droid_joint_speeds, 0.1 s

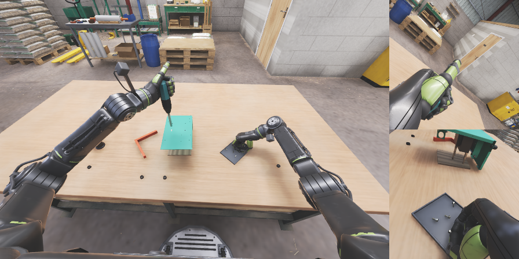R joints 43 28 -29 54 81 -86 -57, 514 -218 758, -30 15 -94, 41 91 1, 0, tips 18 38 105, 19 51 107, 7 45 64, -10 41 57, -22 41 52. L joints 48 43 -41 115 36 -36 116, 564 67 1118, 30 -95 -9, -95 -30 3, 0, tips 65 -96 80, 22 -36 67, 5 -34 71, -11 -35 73, -28 -41 77. Torso joints 397. Base. Head 2 47. Camera 103 2 1366, 68 2 -73, 3 -100 0

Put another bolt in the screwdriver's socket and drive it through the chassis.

[0.02, 0.01, 0.00, 0.02, 0.00, -0.02, 0.02, 1.00, 0.000, 0.000, 0.000, 0.000, 0.000, 0.000, 0.000, -0.001, 0.010, 0.002, 0.010, 0.000, 0.000, 0.000, 0.000, 0.00, 0.00, 0.00, 0.00, 0.00, 0.00, 0.00, 1.00, 0.000, 0.000, 0.000, 0.000, 0.000, 0.000, 0.000, 0.000, 0.000, 0.000, 0.000, 0.000, 0.000, 0.000, 0.000, 0.000, 0.000, 0.000, 0.00, 0.00, 0.00]
